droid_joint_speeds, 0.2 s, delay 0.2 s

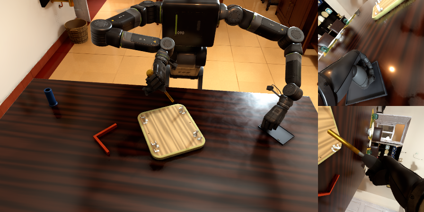R joints 95 36 -100 125 24 -99 38, 496 -170 272, 47 -69 -55, 85 53 5, 0, tips 16 52 119, 25 51 126, 5 39 119, -10 38 73, -22 36 70. L joints 20 73 -45 85 119 -35 -66, 416 422 2, 7 -7 -99, -72 68 -10, 0, tips 18 -37 106, 19 -53 108, 6 -44 70, -10 -40 62, -21 -39 56. Torso joints 303. Base. Camera 1299 -29 943, -73 -8 -68, -10 99 -1

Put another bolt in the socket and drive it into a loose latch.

[0.00, 0.00, 0.00, 0.00, 0.00, 0.00, 0.00, 1.00, 0.000, 0.000, 0.000, 0.000, 0.000, 0.000, 0.000, 0.000, 0.000, 0.000, 0.000, 0.000, 0.000, 0.000, 0.000, 0.00, 0.00, 0.00, 0.00, 0.00, 0.00, 0.00, 1.00, 0.000, 0.000, 0.000, 0.000, 0.000, 0.000, 0.000, 0.000, 0.000, 0.000, 0.000, 0.000, 0.000, 0.000, 0.000, 0.000, 0.000, 0.000, 0.00]
